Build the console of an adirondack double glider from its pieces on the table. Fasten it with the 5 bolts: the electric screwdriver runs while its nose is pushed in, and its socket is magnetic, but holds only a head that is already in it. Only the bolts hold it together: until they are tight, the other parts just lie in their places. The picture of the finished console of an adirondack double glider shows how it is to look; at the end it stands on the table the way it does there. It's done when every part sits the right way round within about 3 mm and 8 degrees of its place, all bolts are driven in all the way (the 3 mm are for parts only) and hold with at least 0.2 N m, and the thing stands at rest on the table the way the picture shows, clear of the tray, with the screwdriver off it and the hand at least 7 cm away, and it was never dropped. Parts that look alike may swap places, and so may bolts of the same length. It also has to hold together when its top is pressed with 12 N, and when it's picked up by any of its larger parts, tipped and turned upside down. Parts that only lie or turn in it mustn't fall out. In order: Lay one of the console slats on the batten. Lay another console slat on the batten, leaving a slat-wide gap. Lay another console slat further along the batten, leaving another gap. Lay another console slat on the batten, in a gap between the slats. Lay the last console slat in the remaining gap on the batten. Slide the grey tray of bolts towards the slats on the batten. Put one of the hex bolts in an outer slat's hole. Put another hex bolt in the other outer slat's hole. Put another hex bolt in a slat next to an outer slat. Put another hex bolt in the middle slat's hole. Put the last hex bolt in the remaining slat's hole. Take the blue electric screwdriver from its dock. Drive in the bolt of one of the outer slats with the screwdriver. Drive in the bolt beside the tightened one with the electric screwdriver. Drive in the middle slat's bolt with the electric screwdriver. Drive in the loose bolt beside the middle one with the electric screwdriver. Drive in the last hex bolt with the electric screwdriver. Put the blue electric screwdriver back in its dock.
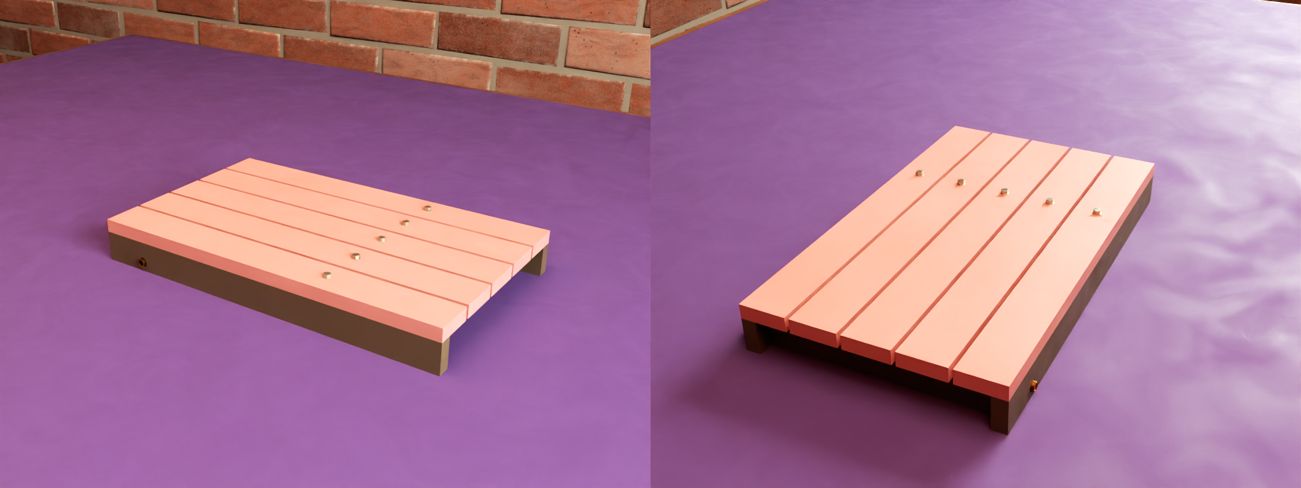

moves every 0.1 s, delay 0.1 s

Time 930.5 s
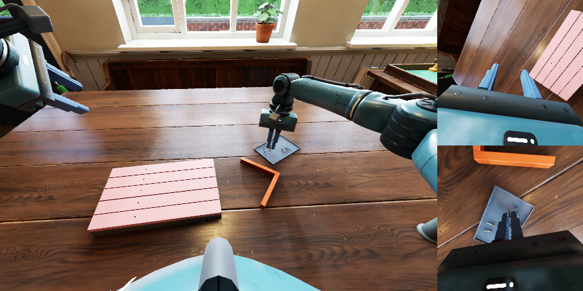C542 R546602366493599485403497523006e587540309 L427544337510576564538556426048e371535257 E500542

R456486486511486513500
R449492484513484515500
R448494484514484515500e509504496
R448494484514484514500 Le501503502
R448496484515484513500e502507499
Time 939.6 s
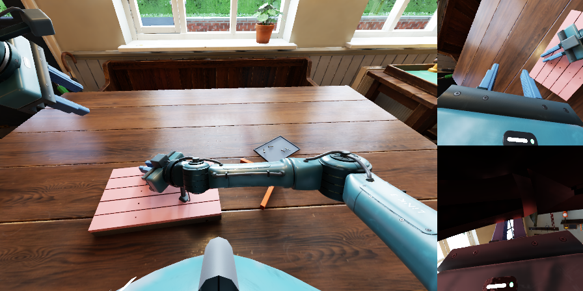C542 R444599337419537546450500413013e563570306 L426545337511576564538556426048e370535257 E500542

hold
hold
hold
hold
hold
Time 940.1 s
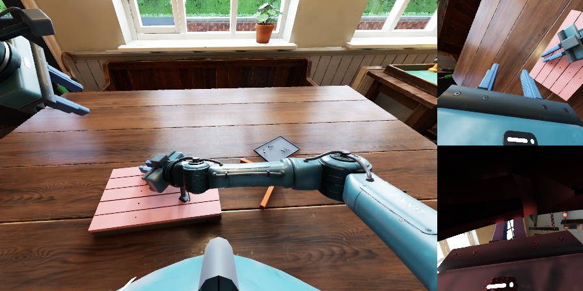C542 R444599337419537546450500413013e563570306 L426545337511576564538556426048e370535257 E500542

hold
hold
hold
hold
hold
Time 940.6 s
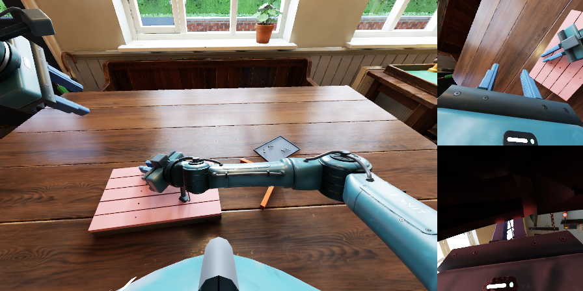C542 R444599337419537546450500413013e563570306 L426545337511576564538556426048e370535257 E500542

hold
hold
hold
hold
hold
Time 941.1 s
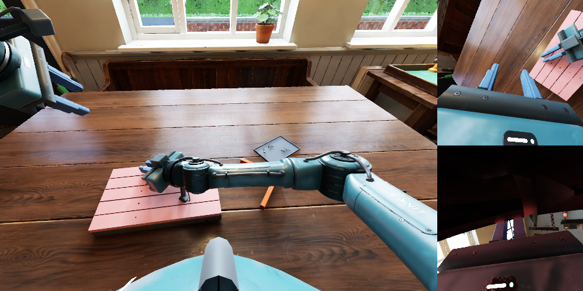C542 R444599337419537546450500413013e563570306 L426545337511576564538556426048e370535257 E500542

hold
hold
hold
hold
hold
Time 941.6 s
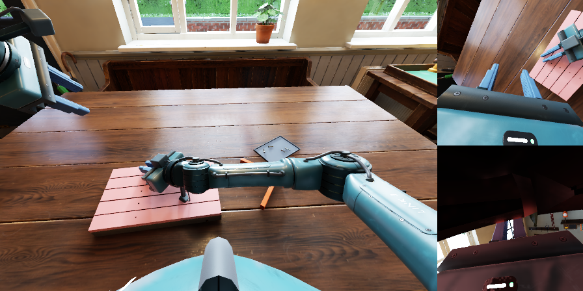C542 R444599337419537546450500413013e563570306 L426545337511576564538556426048e370535257 E500542

hold
hold
hold
hold
hold
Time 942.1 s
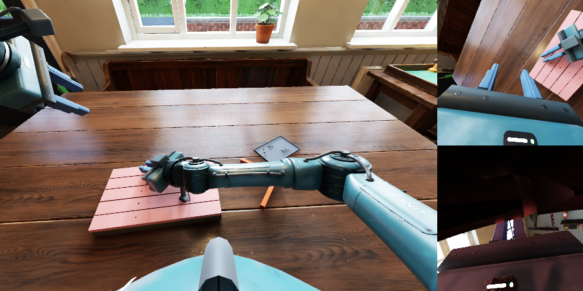C542 R444599337419537546450500413013e563570306 L426545337511576564538556426048e370535257 E500542

hold
hold
hold
hold
hold
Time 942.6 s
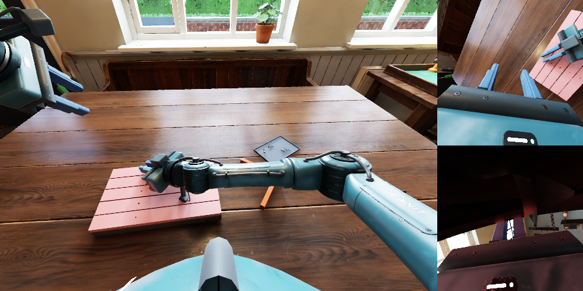C542 R444599337419537546450500413013e563570306 L426545337511576564538556426048e370535257 E500542

hold
hold
hold
hold
hold
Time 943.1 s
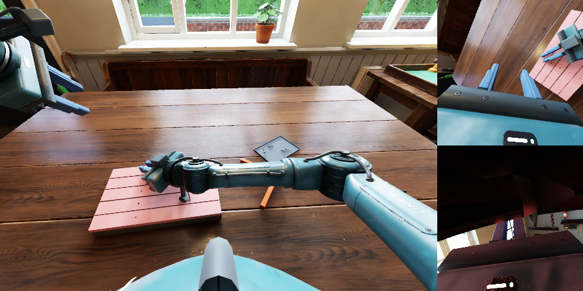C542 R444599337419537546450500413013e563570306 L426545337511576564538556426048e370535257 E500542

hold
hold
hold
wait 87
R500499500
R501494499
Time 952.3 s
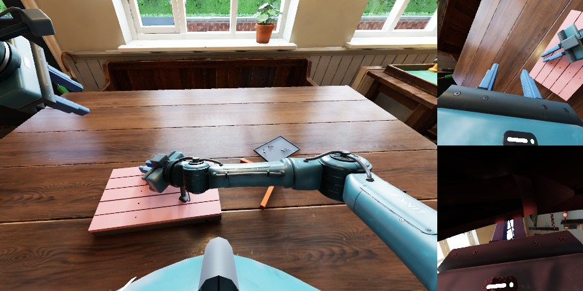C542 R444599337419537546450500413013e563570306 L426545337511576564538556426048e370535257 E500542

R503487498
R504477498
R505468498
R504463499e505475509
R501464500
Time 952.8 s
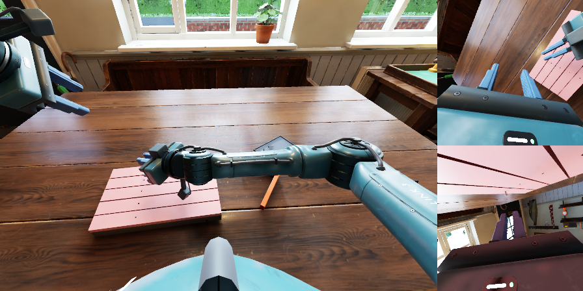C542 R446586336419537546450500413013e565561310 L426545337511576564538556426048e370536257 E500542

R499472501
R499482500
R499492500
hold
R500500500
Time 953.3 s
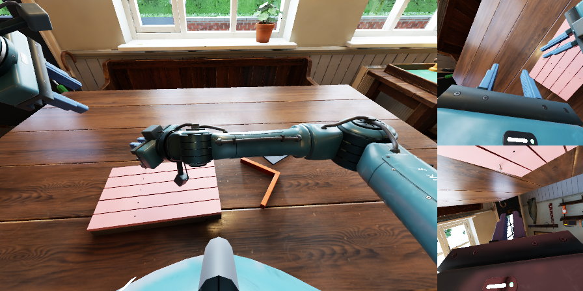C542 R447576337419537546451500413013e566553312 L427544337510576564538556427048e371535258 E500542

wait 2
R500499500
R499497502501499501500
R498494505503498503500
R497491508505497504500e502496500
R496488510507496505500e502491501
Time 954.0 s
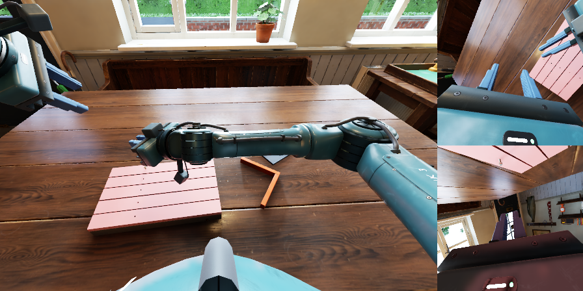C542 R446573339417532545453501412013e567553312 L427544337510577564538556426048e371535258 E500542

R496485511508494506500e503491501
R497484510510492506500e504492501
R498484509511490505500e504490501
R499487507512488503500e504488501
R501490505513485500500
